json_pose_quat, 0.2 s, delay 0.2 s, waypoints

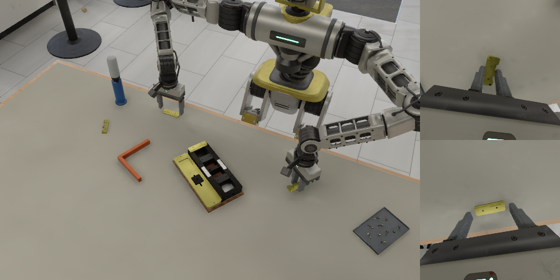R 245 -380 788, 0 0 -100, 3 -100 0, 82. L 390 180 806, 0 1 -100, -59 -81 -1, 24. Base. Camera 1163 249 1799, -61 -30 -74, -45 89 0
{"right": {"position": [0.245, -0.380, 0.788], "rotation": [0.002, 1.000, 0.014, 0.001], "gripper": 0.082}, "left": {"position": [0.390, 0.180, 0.806], "rotation": [0.005, -0.951, 0.310, 0.001], "gripper": 0.024}, "base": [0.000, 0.000, 0.000]}

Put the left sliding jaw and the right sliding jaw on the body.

{"right": {"position": [0.245, -0.380, 0.774], "rotation": [0.002, 1.000, 0.010, 0.003]}, "left": {"position": [0.390, 0.180, 0.805], "rotation": [0.002, -0.952, 0.306, -0.001], "gripper": 0.000}}
